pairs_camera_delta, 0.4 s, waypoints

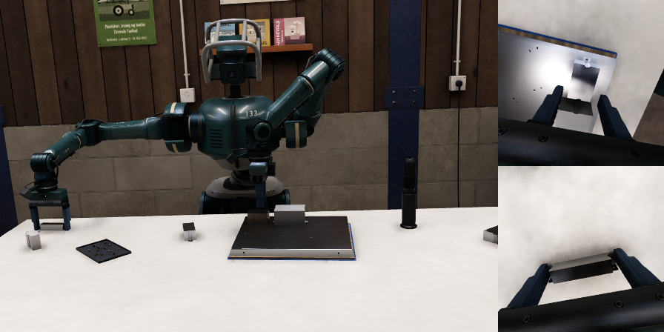R -629 193 1636, 5 98 22, -99 1 17, 95. L 36 102 1518, 4 98 22, 14 -22 96, 52. Base. Camera 1279, -5 -98 -21

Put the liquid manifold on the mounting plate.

R: position x=+0 y=-1 z=+0 grip=-27 | base forward=+0 left=+0 turn_left=+0.0
